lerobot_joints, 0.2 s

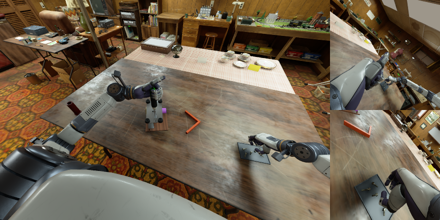R joints 54 67 -79 95 82 -32 -13, 536 -325 41, 1 0 -100, 80 60 0, 7, tips 17 31 107, 18 63 107, 6 43 74, -10 40 66, -21 39 59. L joints 8 49 -6 111 127 -50 19, 465 172 310, -26 -96 -4, -96 26 -4, 0, tips 65 -95 79, 22 -35 63, 5 -33 65, -11 -31 65, -28 -42 73. Torso joints 701. Base. Head 22 49. Camera 121 28 649, 60 24 -76, 37 -93 0
{"right_j1.pos": 54.0, "right_j2.pos": 66.9, "right_j3.pos": -79.2, "right_j4.pos": 94.8, "right_j5.pos": 82.0, "right_j6.pos": -32.3, "right_j7.pos": -13.0, "right_grip.pos": 8, "right_thumb_x.pos": 17.4, "right_thumb_y.pos": 30.7, "right_thumb_z.pos": 106.9, "right_index_x.pos": 17.8, "right_index_y.pos": 62.6, "right_index_z.pos": 107.4, "right_middle_x.pos": 6.1, "right_middle_y.pos": 43.3, "right_middle_z.pos": 73.7, "right_ring_x.pos": -10.0, "right_ring_y.pos": 40.2, "right_ring_z.pos": 65.8, "right_little_x.pos": -21.5, "right_little_y.pos": 38.9, "right_little_z.pos": 59.4, "left_j1.pos": 7.7, "left_j2.pos": 49.0, "left_j3.pos": -6.1, "left_j4.pos": 110.5, "left_j5.pos": 127.4, "left_j6.pos": -50.4, "left_j7.pos": 18.6, "left_grip.pos": 0, "left_thumb_x.pos": 65.4, "left_thumb_y.pos": -95.2, "left_thumb_z.pos": 79.4, "left_index_x.pos": 22.3, "left_index_y.pos": -35.1, "left_index_z.pos": 62.9, "left_middle_x.pos": 5.0, "left_middle_y.pos": -32.5, "left_middle_z.pos": 65.4, "left_ring_x.pos": -11.2, "left_ring_y.pos": -31.5, "left_ring_z.pos": 65.0, "left_little_x.pos": -28.4, "left_little_y.pos": -41.7, "left_little_z.pos": 73.3, "t1.pos": 701.3, "forward.pos": 0.0, "left.pos": 0.0, "turn_left.pos": 0.0, "pan.pos": 22.0, "tilt.pos": 49.4}

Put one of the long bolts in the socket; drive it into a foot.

{"right_j1.pos": 53.7, "right_j2.pos": 64.3, "right_j3.pos": -79.1, "right_j4.pos": 92.6, "right_j5.pos": 86.2, "right_j6.pos": -33.1, "right_j7.pos": -20.8, "right_grip.pos": 8, "right_thumb_x.pos": 17.4, "right_thumb_y.pos": 30.8, "right_thumb_z.pos": 106.9, "right_index_x.pos": 17.3, "right_index_y.pos": 62.8, "right_index_z.pos": 107.2, "right_middle_x.pos": 6.0, "right_middle_y.pos": 43.5, "right_middle_z.pos": 74.1, "right_ring_x.pos": -10.0, "right_ring_y.pos": 39.6, "right_ring_z.pos": 65.2, "right_little_x.pos": -21.3, "right_little_y.pos": 38.9, "right_little_z.pos": 59.5, "left_j1.pos": 7.4, "left_j2.pos": 48.5, "left_j3.pos": -6.1, "left_j4.pos": 110.0, "left_j5.pos": 127.7, "left_j6.pos": -50.7, "left_j7.pos": 18.1, "left_grip.pos": 0, "left_thumb_x.pos": 64.1, "left_thumb_y.pos": -96.0, "left_thumb_z.pos": 79.6, "left_index_x.pos": 22.0, "left_index_y.pos": -38.7, "left_index_z.pos": 59.1, "left_middle_x.pos": 4.8, "left_middle_y.pos": -36.9, "left_middle_z.pos": 59.2, "left_ring_x.pos": -11.8, "left_ring_y.pos": -34.3, "left_ring_z.pos": 59.5, "left_little_x.pos": -28.5, "left_little_y.pos": -41.5, "left_little_z.pos": 71.8, "t1.pos": 701.0, "forward.pos": 0.0, "left.pos": 0.0, "turn_left.pos": 0.0, "pan.pos": 21.9, "tilt.pos": 49.4}
